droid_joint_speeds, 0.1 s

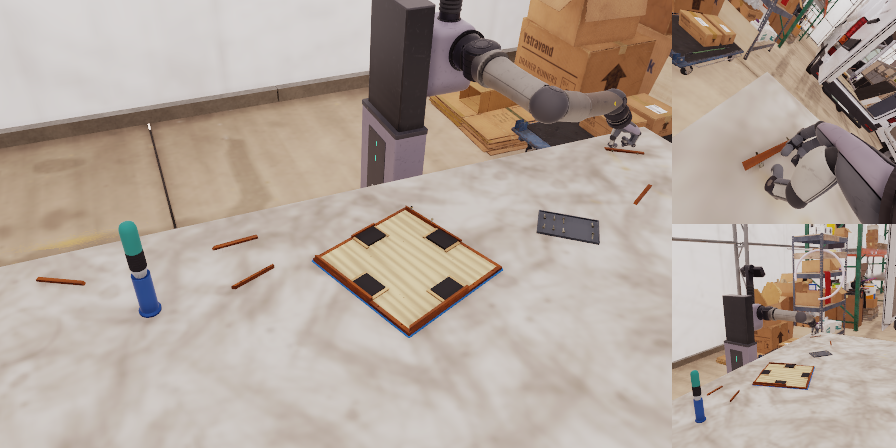R joints 98 92 67 110 -113 -43 39, 465 -359 20, 1 11 -99, 99 -15 -1, 7, tips 14 26 91, 15 53 91, 5 37 60, -8 34 54. Torso joints 661. Base. Camera -862 -1488 914, 28 74 -61, 94 -35 0

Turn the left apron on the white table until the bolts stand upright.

[0.02, -0.30, -0.04, -0.69, 1.76, 0.00, -2.71, 0.87, 0.000, 0.000, 0.000, 0.000, 0.000, 0.000, 0.000, -0.004, 0.010, 0.000, 0.000, 0.010, 0.000, 0.000, 0.000, 0.00]
